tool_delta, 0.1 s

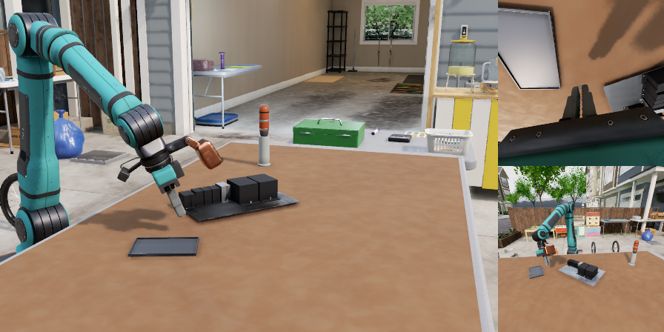R -169 416 1208, 35 93 11, -31 0 95, 6. Camera 475, 0 25 97, 100 0 0

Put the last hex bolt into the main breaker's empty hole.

R494513501507511519494
